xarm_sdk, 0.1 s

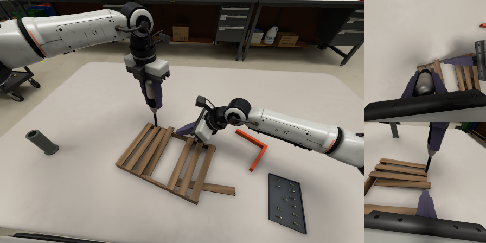R 510 58 41, 23 65 -72, 95 -31 2, 0. L 546 158 156, 4 0 -100, -40 -92 -2, 36. Base. Head 6 48. Camera 144 8 511, 67 7 -74, 11 -99 0
right.set_servo_cartesian([509.8, 58.3, 41.3, 178.6, -43.7, 72.9])
right.set_gripper_position(0)
left.set_servo_cartesian([545.6, 157.6, 156.3, -179.1, -1.9, -23.5])
left.set_gripper_position(238)
base.move(0.0, 0.0, 0.0)
head.move(6.4, 48.0)

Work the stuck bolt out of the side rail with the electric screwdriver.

right.set_servo_cartesian([507.6, 56.7, 24.4, 179.8, -41.9, 72.2])
left.set_servo_cartesian([542.8, 156.0, 148.4, -179.3, -1.4, -23.7])
left.set_gripper_position(3)
base.move(0.0, -0.1, 0.0)
